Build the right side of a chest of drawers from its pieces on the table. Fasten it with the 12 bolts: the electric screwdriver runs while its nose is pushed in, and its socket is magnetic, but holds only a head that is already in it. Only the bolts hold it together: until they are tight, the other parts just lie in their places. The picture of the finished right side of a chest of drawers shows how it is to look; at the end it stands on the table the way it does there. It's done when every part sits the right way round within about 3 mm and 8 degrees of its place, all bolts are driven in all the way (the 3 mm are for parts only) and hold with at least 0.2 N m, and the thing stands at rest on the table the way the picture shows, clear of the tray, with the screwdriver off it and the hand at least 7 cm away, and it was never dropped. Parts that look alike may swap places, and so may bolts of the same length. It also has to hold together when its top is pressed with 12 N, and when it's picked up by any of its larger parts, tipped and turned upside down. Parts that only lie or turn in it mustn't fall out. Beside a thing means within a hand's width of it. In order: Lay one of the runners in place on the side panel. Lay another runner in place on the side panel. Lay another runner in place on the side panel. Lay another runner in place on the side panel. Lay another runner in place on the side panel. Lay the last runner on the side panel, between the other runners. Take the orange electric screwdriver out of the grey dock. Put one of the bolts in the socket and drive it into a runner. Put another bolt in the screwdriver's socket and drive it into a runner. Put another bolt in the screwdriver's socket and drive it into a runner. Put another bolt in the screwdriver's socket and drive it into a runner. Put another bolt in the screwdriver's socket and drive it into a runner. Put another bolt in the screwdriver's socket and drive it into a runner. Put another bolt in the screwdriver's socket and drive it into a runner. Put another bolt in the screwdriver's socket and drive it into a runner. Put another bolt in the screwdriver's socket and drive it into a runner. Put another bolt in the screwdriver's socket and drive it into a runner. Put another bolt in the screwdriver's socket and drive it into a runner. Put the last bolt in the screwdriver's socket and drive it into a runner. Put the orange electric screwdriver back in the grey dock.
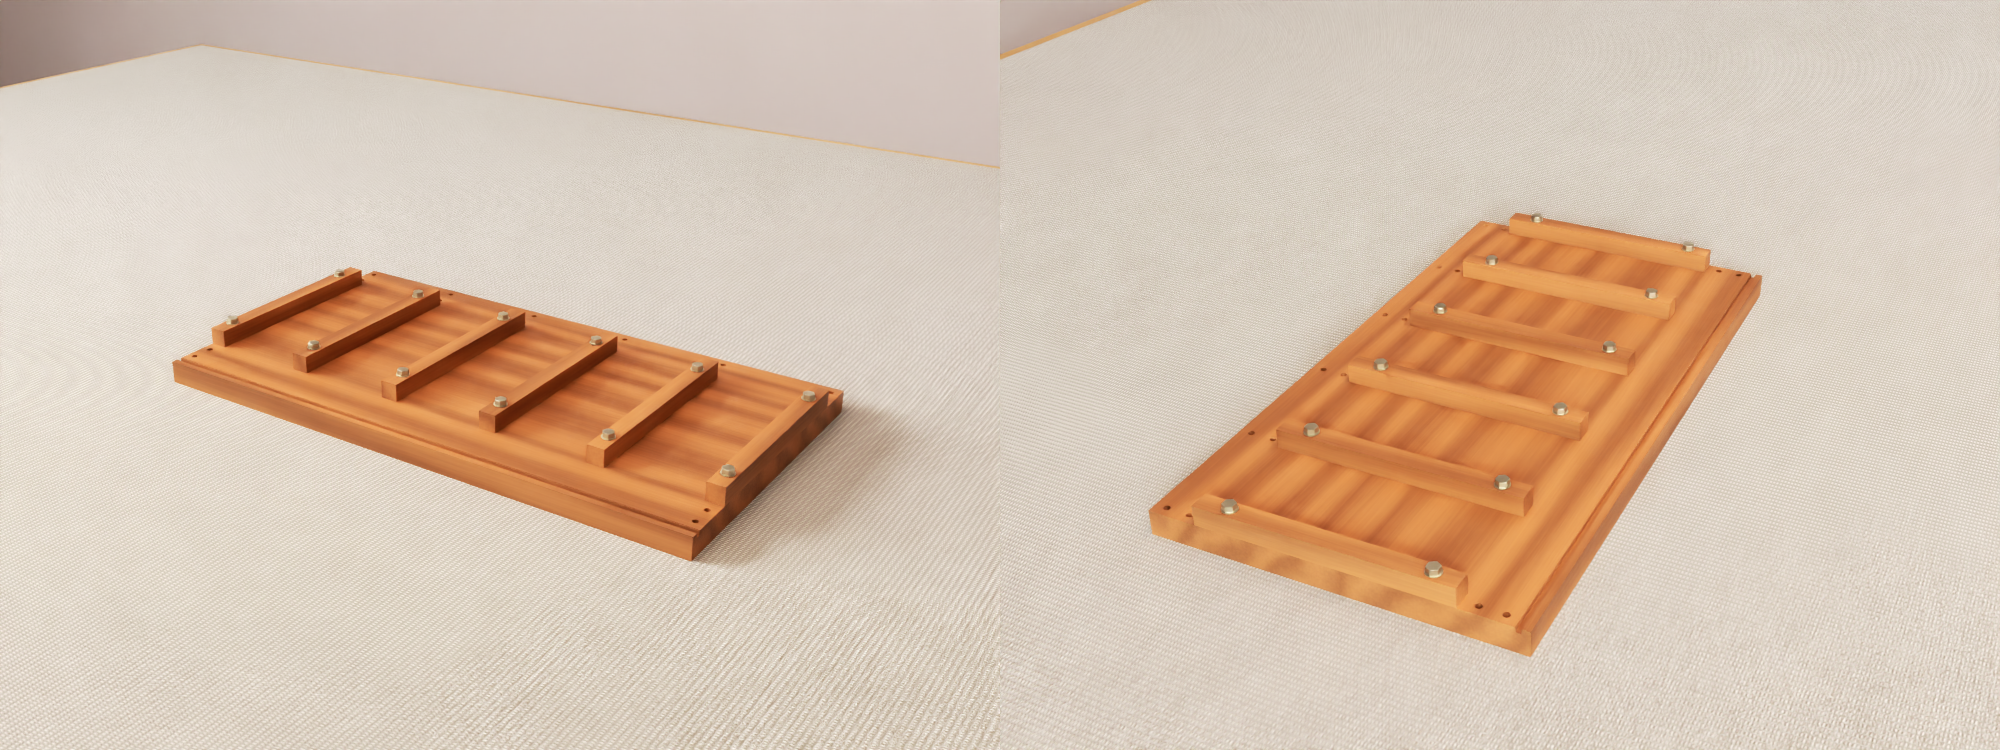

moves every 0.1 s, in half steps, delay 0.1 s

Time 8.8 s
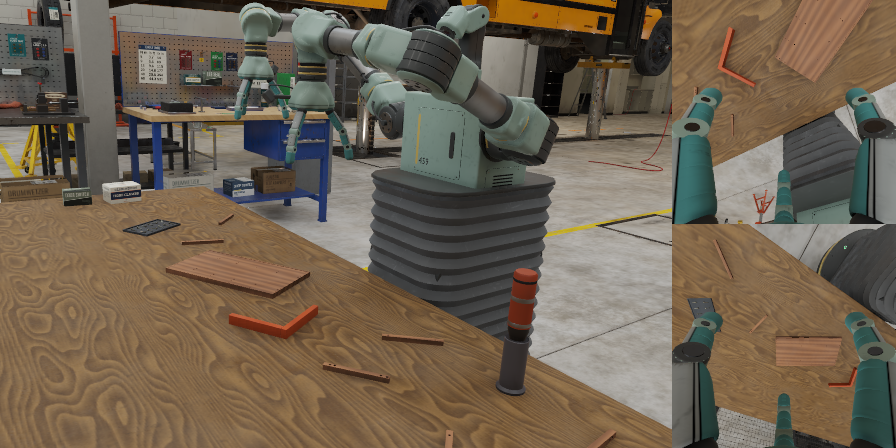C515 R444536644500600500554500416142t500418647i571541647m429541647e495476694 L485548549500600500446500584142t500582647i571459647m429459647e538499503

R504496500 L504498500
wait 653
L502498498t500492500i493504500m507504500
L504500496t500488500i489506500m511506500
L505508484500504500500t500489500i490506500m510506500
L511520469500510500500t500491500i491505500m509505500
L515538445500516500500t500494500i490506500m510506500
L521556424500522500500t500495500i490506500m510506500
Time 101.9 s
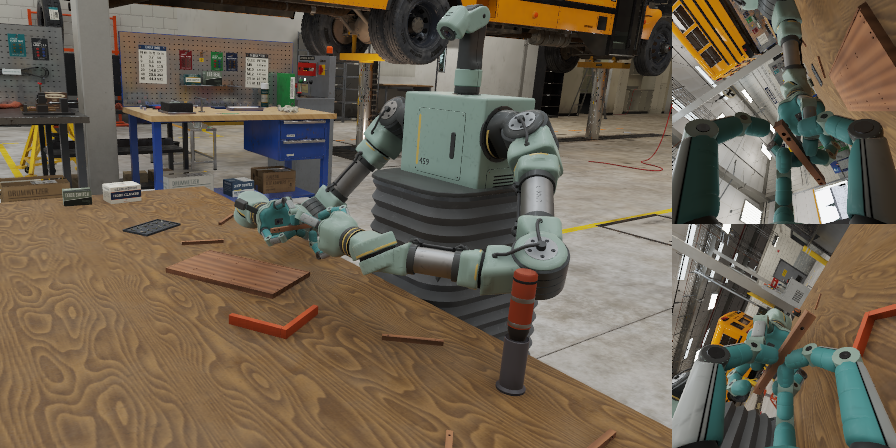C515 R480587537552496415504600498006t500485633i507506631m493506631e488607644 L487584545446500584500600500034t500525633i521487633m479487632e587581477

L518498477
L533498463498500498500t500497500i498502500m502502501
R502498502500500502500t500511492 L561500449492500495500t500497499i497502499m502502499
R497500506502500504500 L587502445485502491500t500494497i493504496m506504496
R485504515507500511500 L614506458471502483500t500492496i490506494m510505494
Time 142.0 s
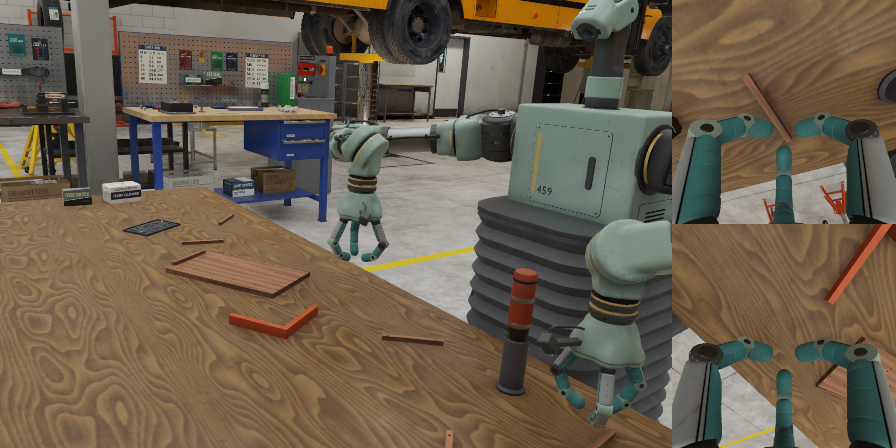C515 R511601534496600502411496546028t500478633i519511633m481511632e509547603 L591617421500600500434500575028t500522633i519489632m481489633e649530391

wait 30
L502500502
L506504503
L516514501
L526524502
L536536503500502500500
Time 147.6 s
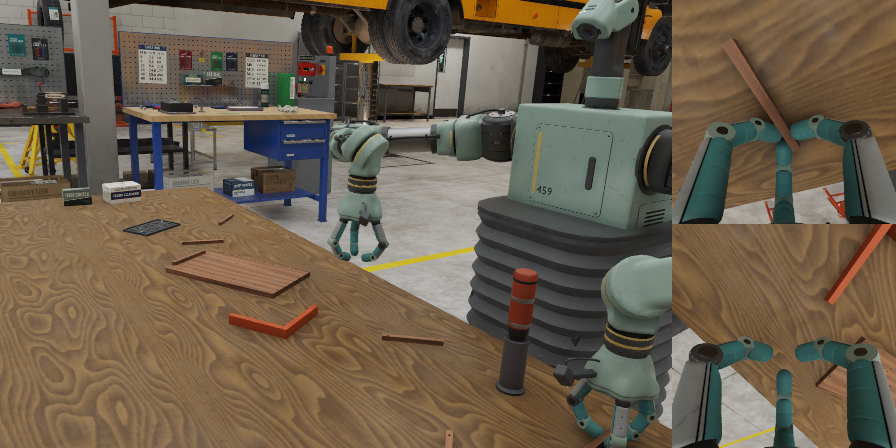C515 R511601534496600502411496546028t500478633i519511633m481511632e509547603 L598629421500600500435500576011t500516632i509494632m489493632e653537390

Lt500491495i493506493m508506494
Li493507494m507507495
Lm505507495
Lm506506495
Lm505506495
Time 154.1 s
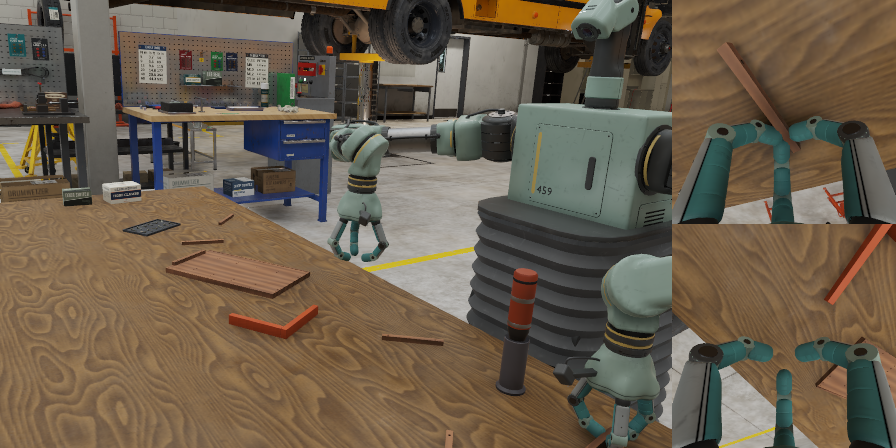C515 R511601534496600502411496546028t500478633i519511633m481511632e509547603 L599628421500600500435500576006t500514632i507493631m494494630e653537390

L493398513504502502500
L484368525508502505500i493508493
L471346538511502507500e507428507
L462336549517502510500i493506494m505506495
R502496500 L453332558521504512500
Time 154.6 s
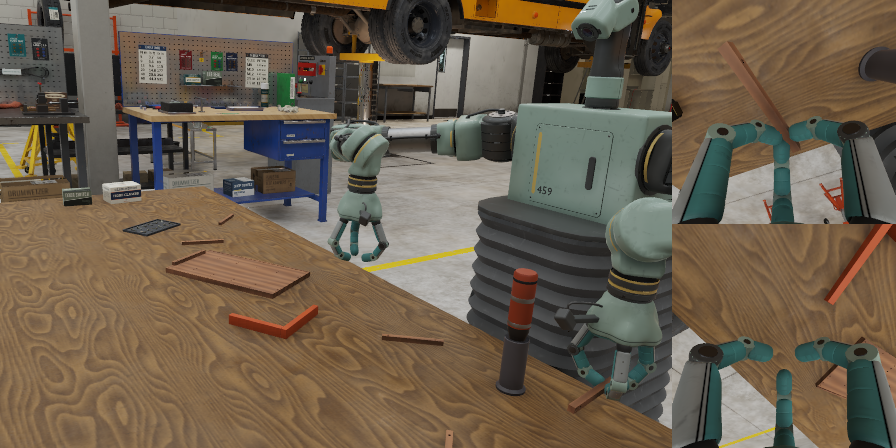C515 R512601534496600502411496546028t500478633i519511633m481511632e509547603 L595606424497600504436495577006t500514632i507494631m494494630e657528391

R505490494496502498500 L450336564523504514500
R512478483492504495500 L446342568523504514500
R519462468487510491500 L446352570523504516500
R526442450481514486500 L444360569523504516500e465444515
R534426437477518482500 L446372570523504516500
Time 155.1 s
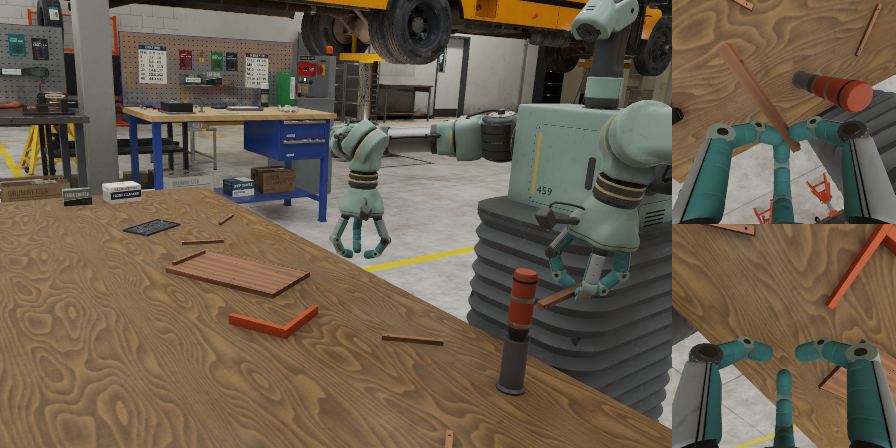C515 R513598531499600498412500548028t500478633i519511633m481511632e508547602 L585576437488597518439478576006t500514632i507493631m494494630e654516393

R538414427474522480500 L446384570523504516500
R543410421472522477500 L448400570523504516500
R543406417470524475500 L448414570523504516500
R543406415470524473500 L448430570523504516500
R545404416470524471500 L448444570523504516500
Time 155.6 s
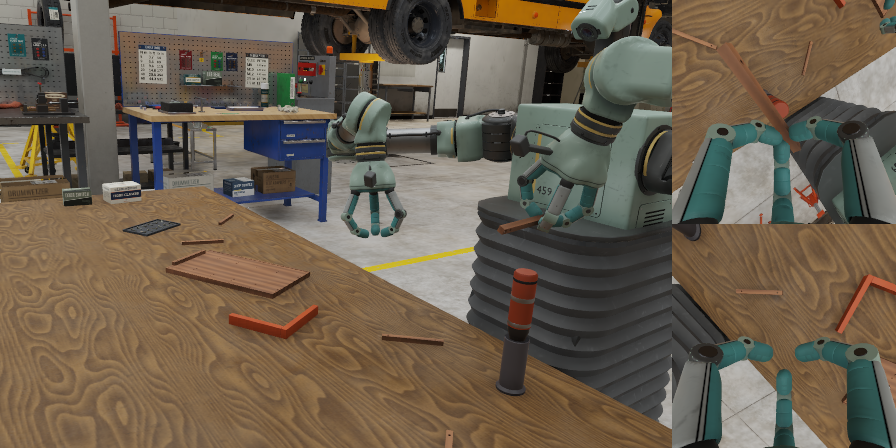C515 R521581516511597479422521559028t500478633i519511633m481511632e506547595 L574555451478592533445461573006t500514632i507493631m494494630e647507396

R547404416473522470500 L446456570521504516500
R547404416473520470500e490516425 L446468568521504516500
R545406416473520470500 L446478568521504518500e449510506
R545406416475520468500 L448490568523504518500
R545406418475520468500 L448500568523504518500
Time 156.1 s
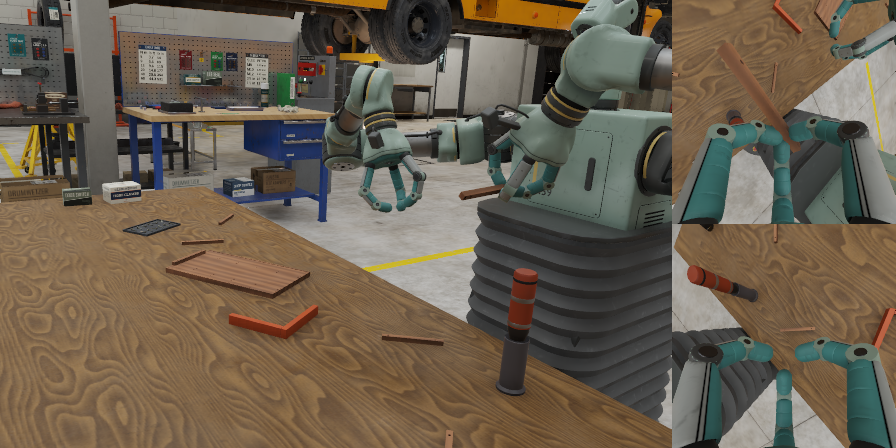C515 R530563498525588460438547563028t500478633i519511633m481511632e504548582 L562548464470584546451445568006t500514632i507493631m494494630e637507397

R545408418477520468500 L450508568523504518500
R543416425479518470500 L452512564521502516500
R536428437482514474500 L459514555517502514500
R528446454486510481500 L468510543513502511500
R519464472489506487500 L481508528
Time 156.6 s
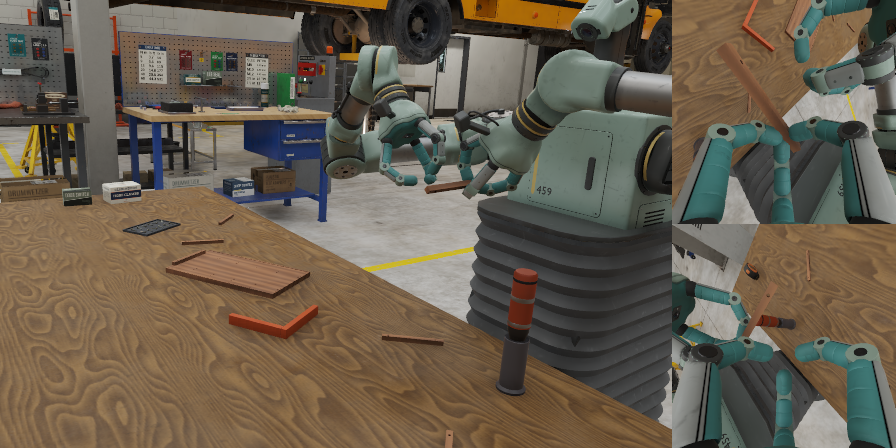C515 R538546483536575444457566561028t500478633i519511633m481511632e504550566 L552549477463573557459432561006t500514632i507493631m494494630e628512398

R511480485 L490502517506500505500
hold
hold
hold
hold
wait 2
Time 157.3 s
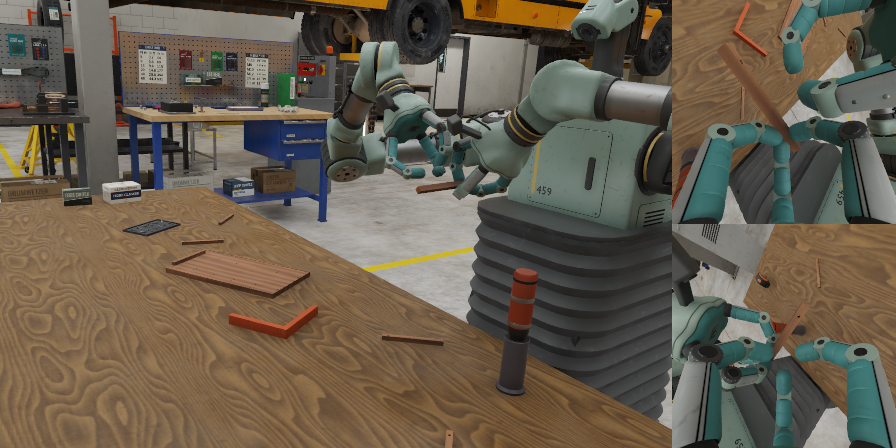C515 R539543480538571441461570560028t500478633i519511633m481511632e504550562 L550550480462570560461429559006t500514632i507493631m494494630e625515398

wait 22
R502500500
R504504496502500500500
R511512489506500501500
R516520481508500499500
R518526475508498501500e507512466
R518526475506498501500
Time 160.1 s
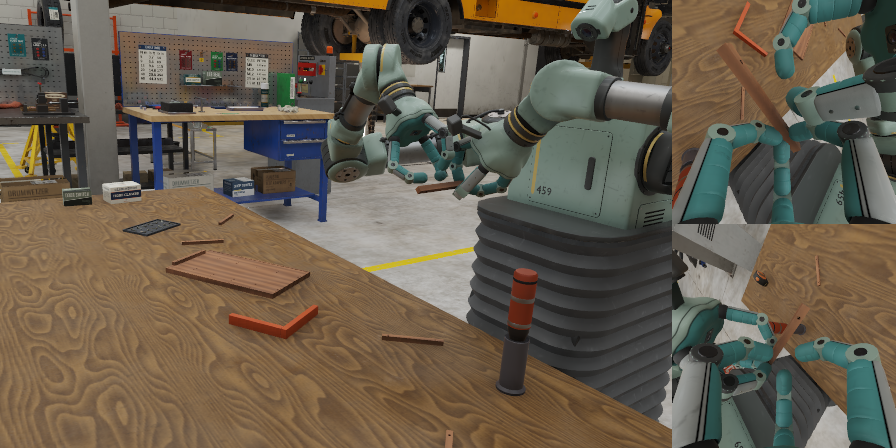C515 R541545478538573443461569562028t500478633i519511633m481511632e505550561 L550550480461570560461429559006t500514632i507493631m494494630e625515398

R516522479
R513516487502500500500
R509510493
R506506497
hold
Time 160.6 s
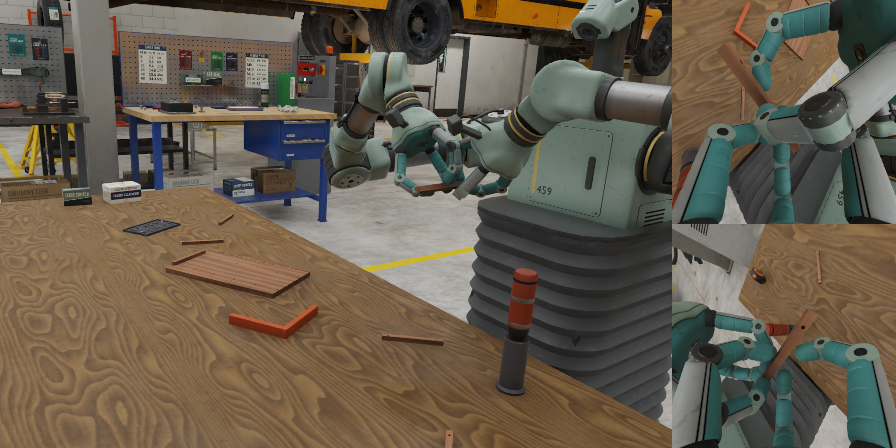C515 R543549474538574445461567563028t500478633i519511633m481511632e506553556 L550550479461570560461429559006t500514632i507493631m494494630e625514398

L502498502
hold
Rt500506500i496497500m504497500
hold
Ri495497500
Rt500504500i495497500m504498500
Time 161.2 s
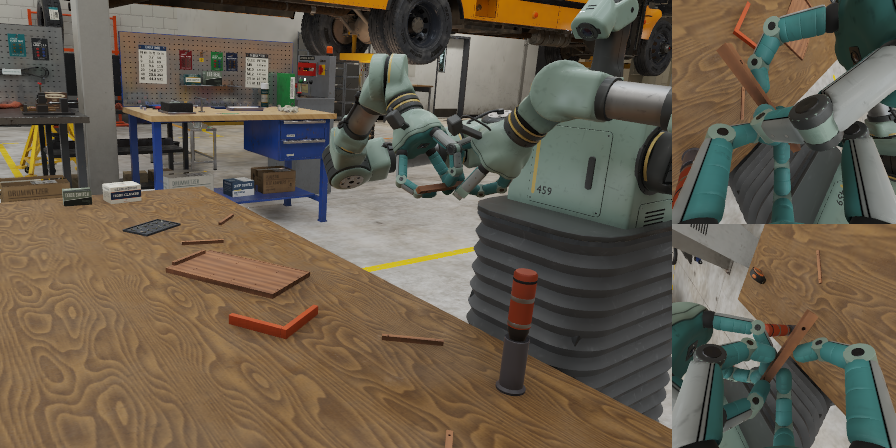C515 R543550474538574445461567563021t500482633i517509633m484509632e506553556 L550550480461570560461429559006t500514632i507493631m494494630e625514398

Rt500504500i495498500m504498500
Rt500499500i495497500m504498500
Ri495497499m504497500
Ri495496499m499500500
Rt500502499i499499499m501499499
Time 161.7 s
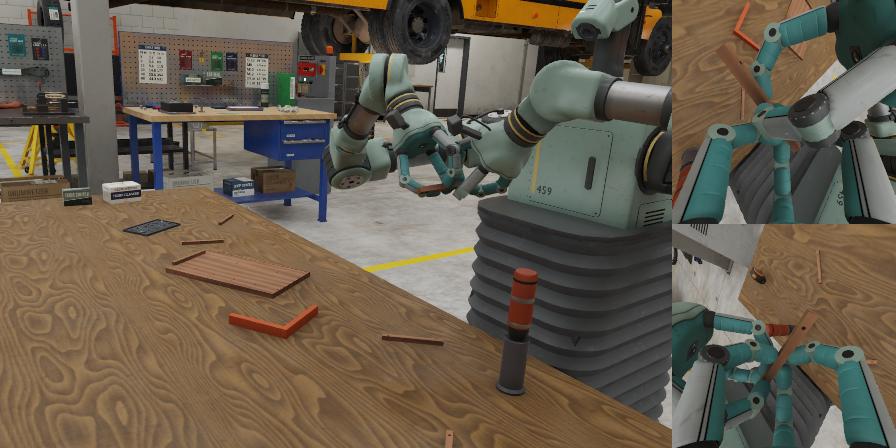C515 R543550474538574445461567563012t500483633i510507633m488507633e506553556 L550550480462570560461429559006t500514632i507493631m494494630e625515398

Rt500506497i497497497m504497497
Rt500509495i493495494m509495494
Rt500509494i491494492m510494492
Rt500508495i493494494m507494494
Rt500509495i494493494
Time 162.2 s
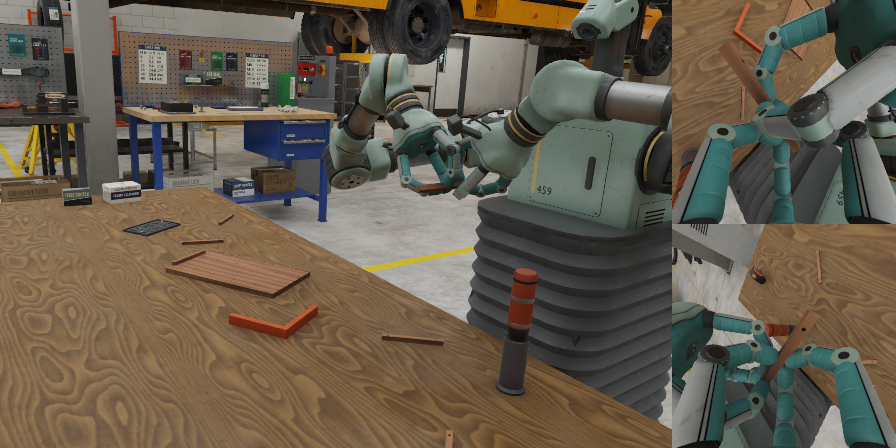C515 R543550474538574445461567563006t500485632i506506631m493506630e506553556 L550550480461570560461429559005t500514632i507493631m494494630e625514398

Ri494493495m505493496
hold
hold
Rm505492495
Ri493494493m507494494
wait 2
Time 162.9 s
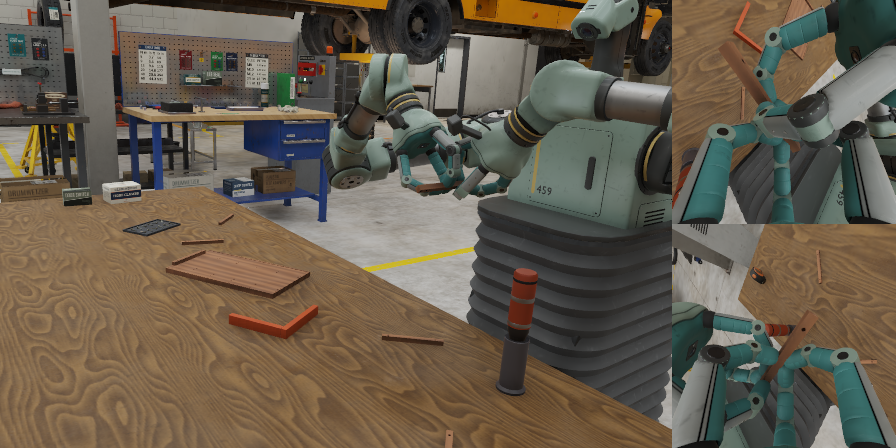C515 R543550474538574445461567563005t500485632i506505631m493506631e506553556 L550550480461570560461429559005t500514632i507493631m494494630e625514398

hold
Lt500496498i497503497m503503498
Lt500501500i499500500m501500500
Lt500502500i501499500m499499500
Lt500503500i502499500m497499500
Lt500503499i503498499m496498499
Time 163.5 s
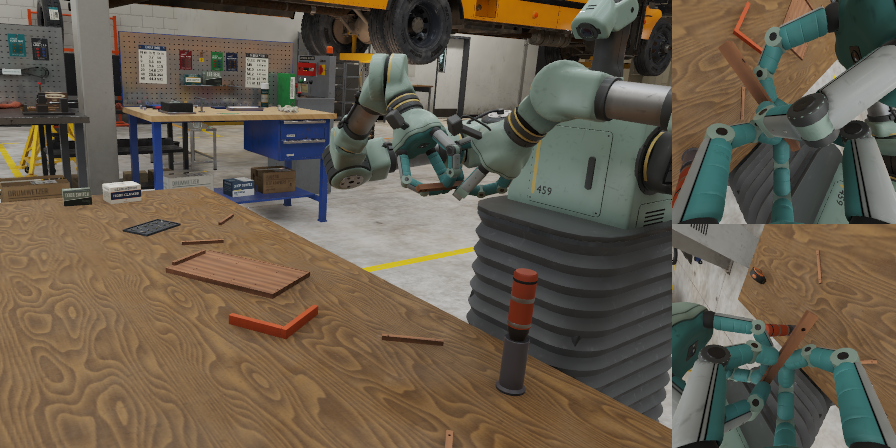C515 R543550474538574445461567563005t500486632i506506631m494507631e506553556 L550550480461570560461429559008t500516632i507493631m494493631e625514398

Lt500508500i509496500m490496500
Lt500508500i512495501m487495501
Lm489496502
Lt500502500i507498501
hold
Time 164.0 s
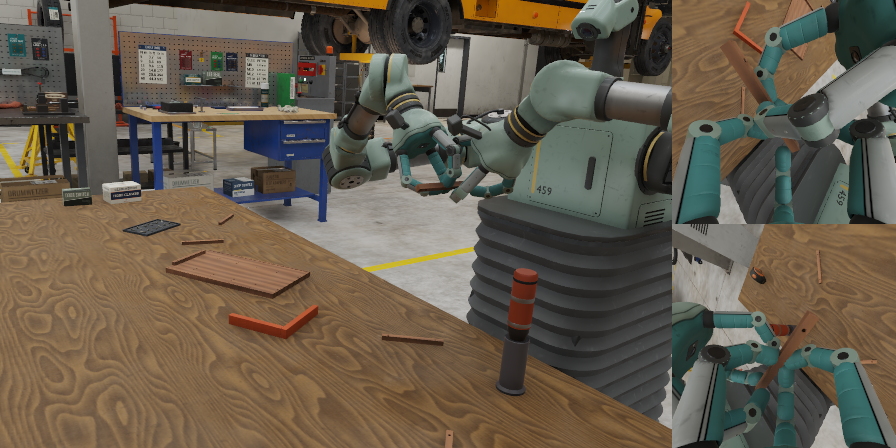C515 R543550474538574445461567563005t500486632i506506631m494507631e506553556 L550550480461570560461429559031t500525632i519488632m481488632e625514398

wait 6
L502496500
L504496498
L509488493
L514478483
R502498504 L521468468498500500500
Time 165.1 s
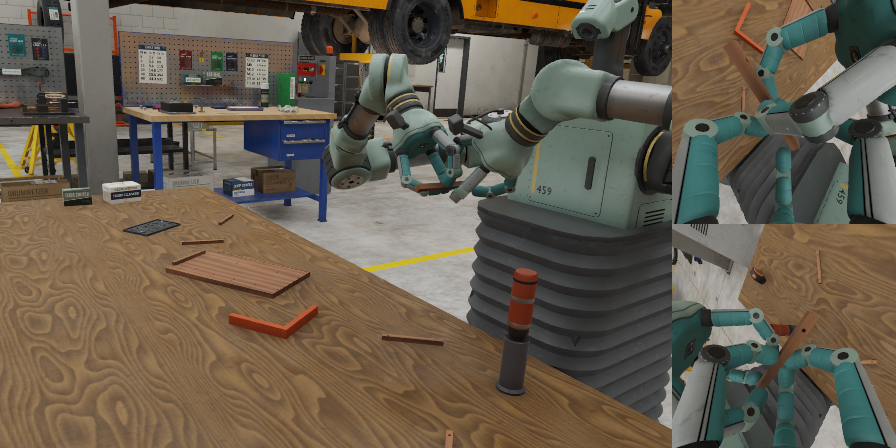C515 R543550474538574445461567563005t500486632i506506631m494507631e506553556 L551550479461570560461429559034t500525632i522487632m479487632e625514398

R499498506 L525464446496500498500
R491506513502498502500 L520478427490500495500t500498500i499501500m500501500
R479516528503496506500 L514504413485500491500t500495499i495503498m504503498
R462530547507494511500 L504536404479500486500t500493497i492505496m508505496e524498496
R444544569509492515500 L501562400475500484500t500492496i490506494m510506494
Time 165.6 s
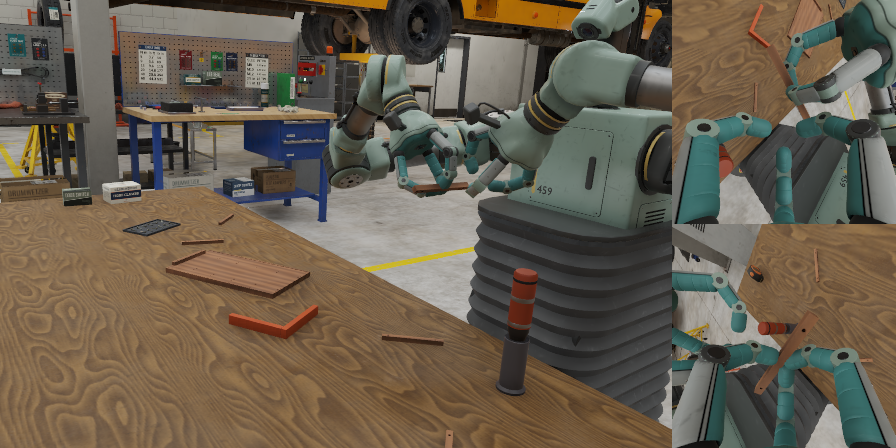C515 R541551476538575446459566563005t500486632i506506631m494507631e506553558 L554546466463574556459433562028t500522632i519489631m481489631e633513396

R430556584511490517500 L499576400473500482500t500493497i492505495m508505495
R424562594512488519500 L503582402472500481500t500504503i504497504m495498504
R419566597512488519500 L510584407470500481500
R417568597514488521500 L518586413470500481500m493496505
R415568597514486521500 L527586418470500481500
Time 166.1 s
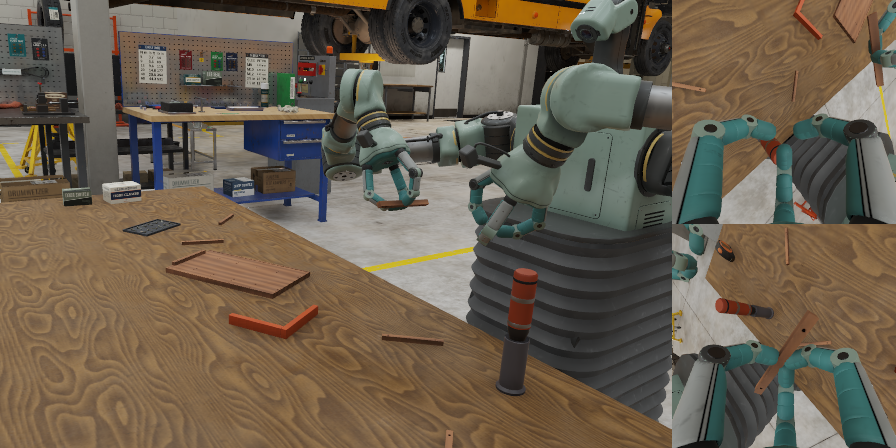C515 R527563492532583454447556564005t500486632i506506631m494507631e504553576 L555562447473587542452450573024t500521632i517490632m483490632e635514395

R415568597514486519500 L537586425472500481500
R415568597514486519500 L548588432472500481500i501500500
R417568597516486519500 L560588439472500481500e514506495
R417568597516486519500 L569588446470500481500
R417566597516486519500e519494562 L577586450470500481500
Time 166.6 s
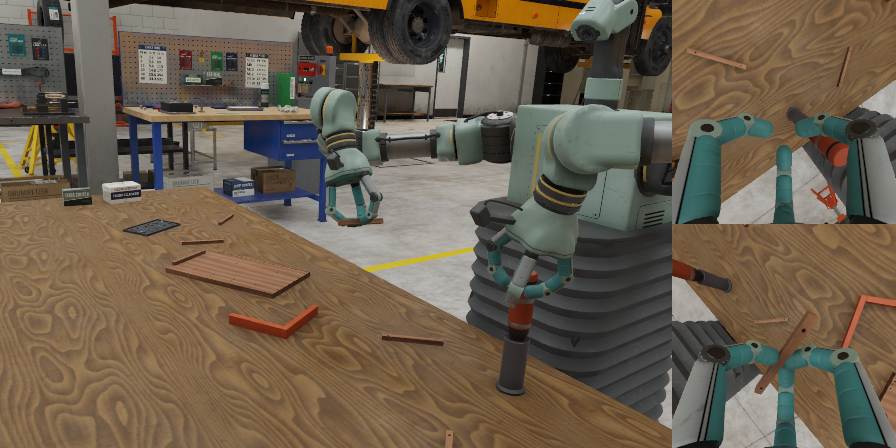C515 R510577511524591465435542563005t500486632i506506631m494507631e507551595 L563580432485596524448471580028t500522633i519489633m481489632e638517394

R415568597516486519500 L582586457472500481500
R415568597517484518500 L584584461472500481500
R415568597517484518500 L579576467475500484500
R417568597517484518500 L569562472479500486500
R419566597517486518500 L550544480485500491500
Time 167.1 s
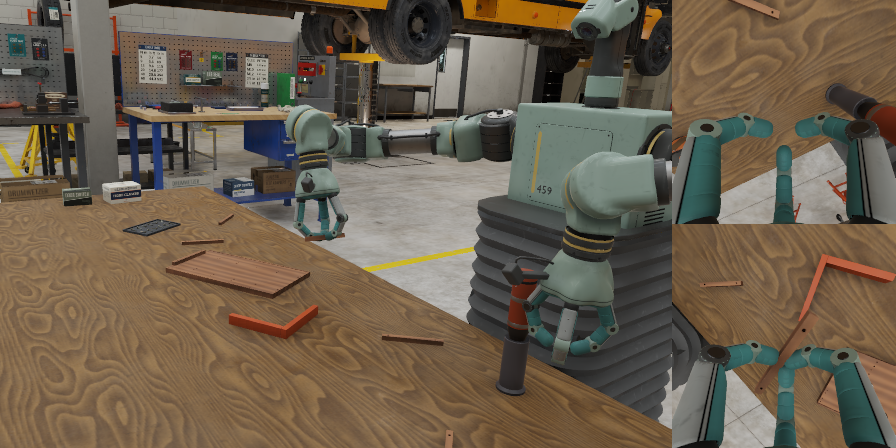C515 R493591530516596477424527560005t500486632i506506631m494507631e510549606 L578596423496600506445493583028t500522633i519489633m481489632e643518393

R417566597517486518500 L533526489
R417566597517486518500 L518512496494500497500
R417568597519484518500
R419568595519484516500i493493494
R420568593519484516500 L502498500
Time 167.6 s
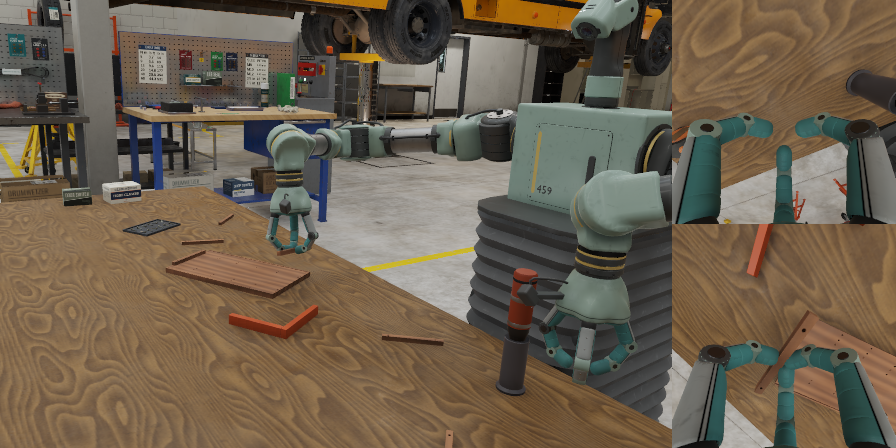C515 R476605550507599489416512554005t500486632i506506631m494507631e513549613 L584601420500600500445500584028t500522633i519489633m481489632e645520392

R426568586517486514500
R439568573515488511500
R455560554511492509500
R473552534
R486536517
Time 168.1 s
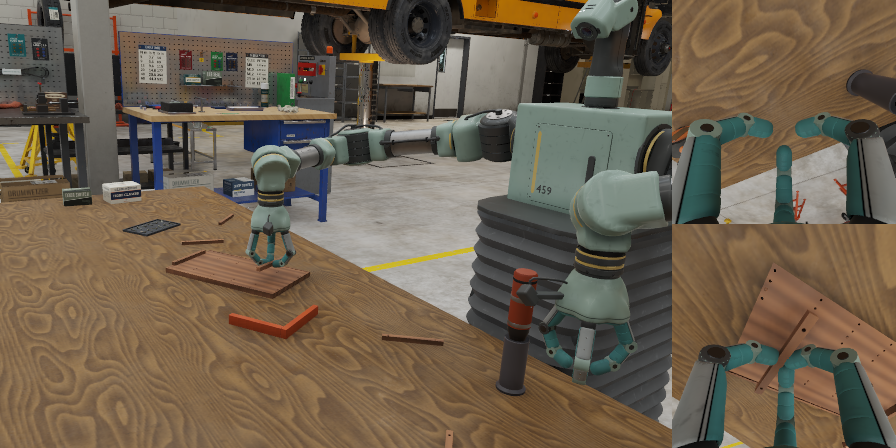C515 R463619565500600500412501547005t500486632i506506631m494507631e514551613 L584601420500600500445500584028t500522633i519489633m481489632e645520392

R495522506502498502500
hold
R502502500
hold
hold
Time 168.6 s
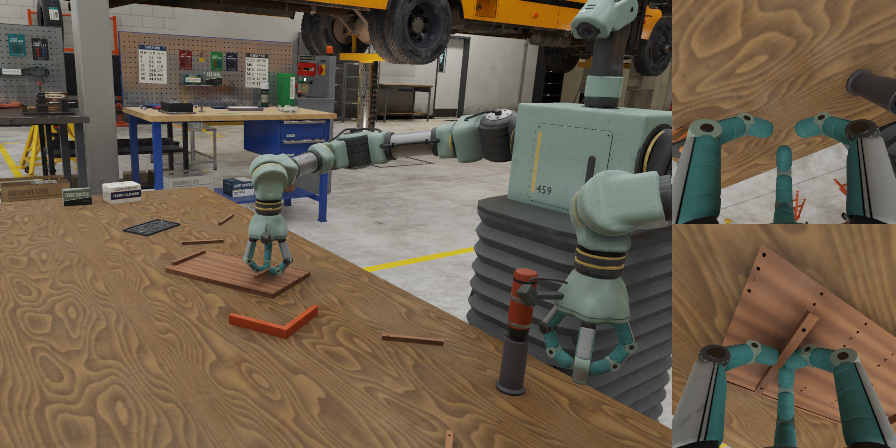C515 R462623566499600501411499546005t500486632i506506631m494507631e514553613 L584601420500600500445500584028t500522633i519489633m481489632e645520392

hold
hold
hold
hold
hold
hold
hold
hold
hold
hold
hold
hold
hold
hold
hold
hold
hold
hold
hold
hold
hold
hold
hold
hold
hold
hold
hold
hold
hold
hold
hold
hold
hold
hold
hold
Ri494493494
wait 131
Rt500509494
hold
hold
Ri494493495
hold
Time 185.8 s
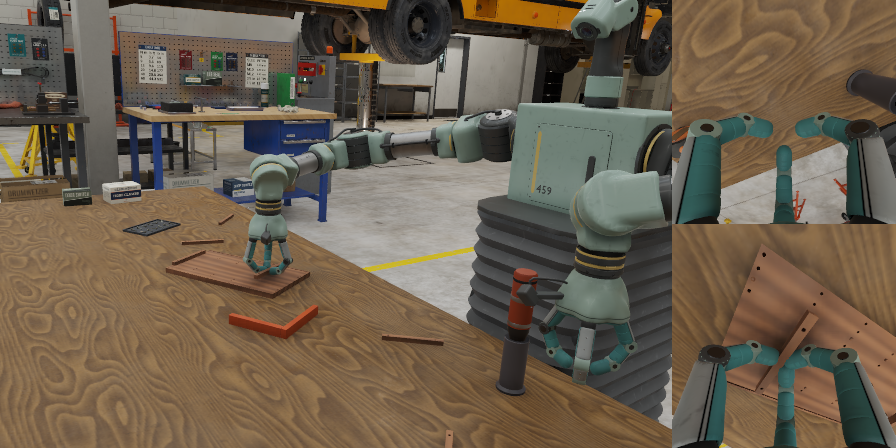C515 R462623566499600501411499546005t500486632i506506631m494507631e514553613 L584601420500600500445500584028t500522633i519489633m481489632e645520392

hold
hold
hold
hold
hold
hold
hold
hold
hold
hold
hold
hold
hold
Ri494493494
hold
hold
hold
hold
hold
Rt500508495
hold
hold
hold
hold
hold
hold
hold
hold
hold
hold
hold
hold
hold
hold
hold
hold
hold
hold
hold
hold
hold
hold
hold
hold
hold
hold
hold
hold
hold
hold
hold
hold
hold
hold
hold
hold
hold
hold
hold
hold
hold
hold
hold
hold
hold
hold
hold
hold
hold
hold
hold
hold
hold
hold
hold
hold
hold
hold
hold
hold
hold
hold
hold
hold
hold
hold
hold
hold
hold
Ri493493494
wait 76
R502498500i493493493
R500502502504502500500
R498504502508504501500
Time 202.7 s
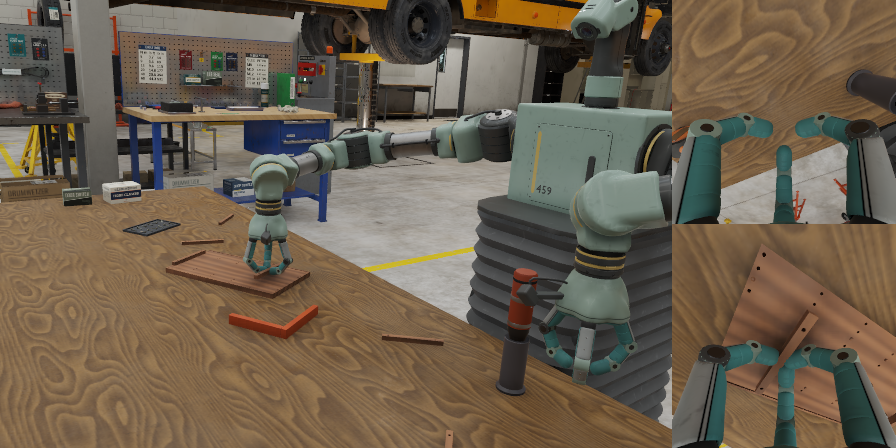C515 R462623566499600501411499546005t500486632i506506631m494507631e514553613 L584601420500600500445500584028t500522633i519489633m481489632e645520392

R498506502508504499500
R500504500
R502504500
R502504500
hold
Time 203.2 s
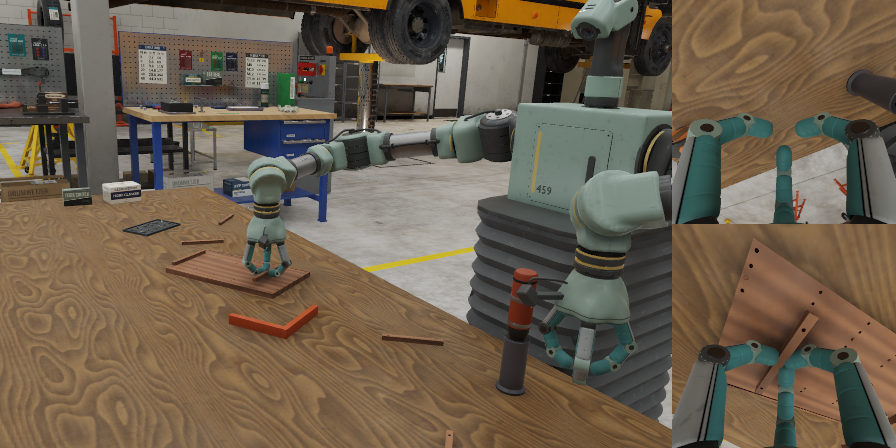C515 R461624566500600505412498547005t500486632i506506631m494507631e513554610 L584601420500600500445500584028t500522633i519489633m481489632e645520392

R504504500
hold
R504502500
R502502500
hold
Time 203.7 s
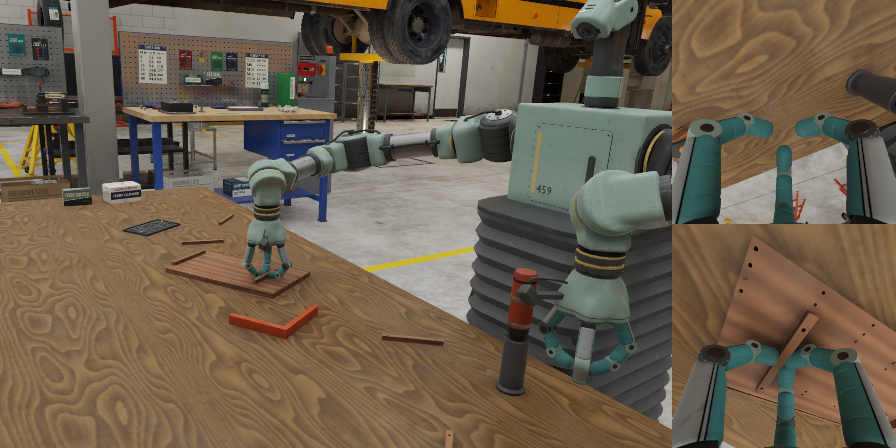C515 R461625566500600505412498547005t500486632i506506631m494507631e513554610 L584601420500600500445500584028t500522633i519489633m481489632e645520392

R502502500
Rt500508496
R502502500
R502498500
hold
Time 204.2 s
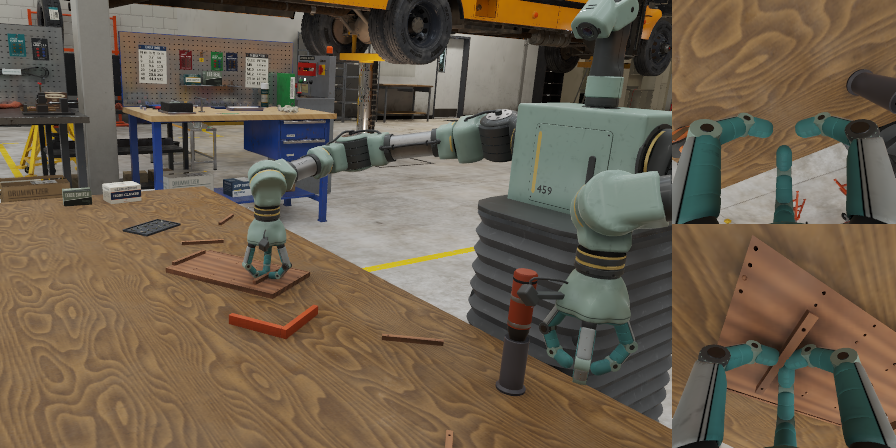C515 R461626566500600504412498548005t500486631i506506631m494507631e513554610 L584601420500600500445500584028t500522633i519489633m481489632e645520392

hold
hold
R502498500
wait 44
Rt500506497i494494495m505495496
Rt500502499i498498498m502498498
Rt500499500i501500500m499500500
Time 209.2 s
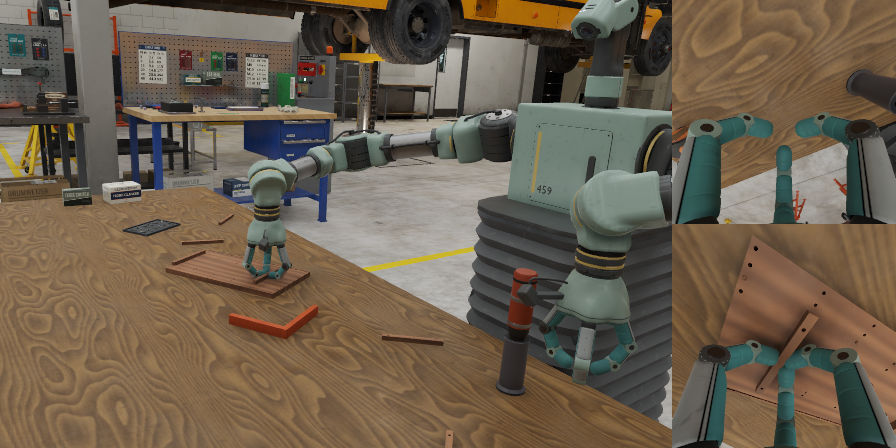C515 R461626566500600505412498547005t500486632i506506631m494507631e513554610 L584601420500600500445500584028t500522633i519489633m481489632e645520392

Rt500498500i502501500m498501500
R502498500t500497500i503501500m497501500
Rt500496500i504502500m496502500
Rt500493501i510504501m492503501
Rt500493501i511504501
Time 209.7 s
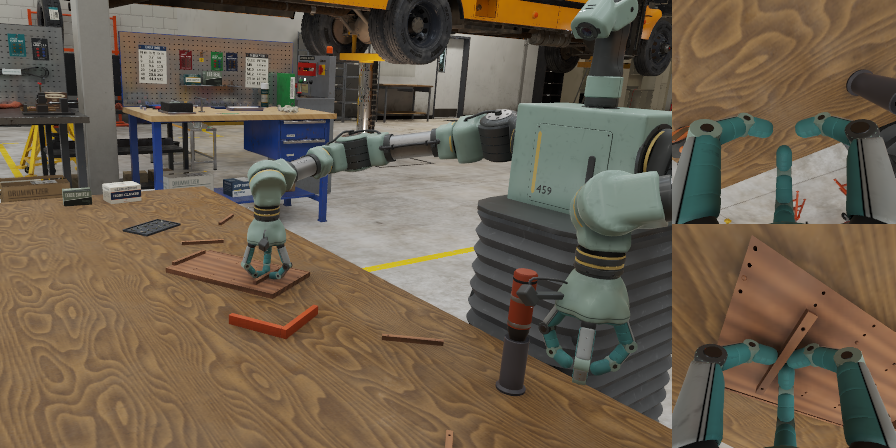C515 R461626566500600505412498548011t500483631i509507631m491508631e513554610 L584601420500600500445500584028t500522633i519489633m481489632e645520392

Ri510503501m494501501
Rt500496501i507502501m497500501
Rt500497502
Rt500501502i502500502
R502498500t500504499i497499499m503498498
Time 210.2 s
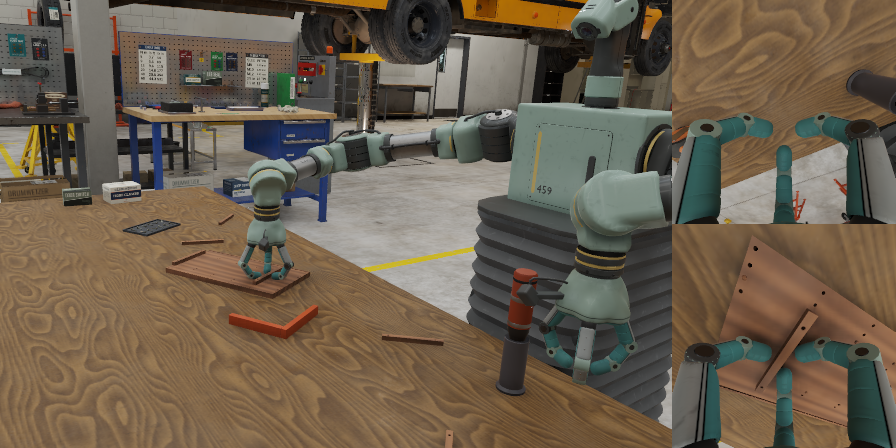C515 R461625566500600505412498548028t500476632i519511632m483510632e513554610 L584601420500600500445500584028t500522633i519489633m481489632e645520392

Rt500508497i492496496m507495495
Rt500509495i489494493m510494493
Rt500507497i491495495m508495495
Rt500497503i504502504m493504505
R502492500t500495504i507504506m490505506
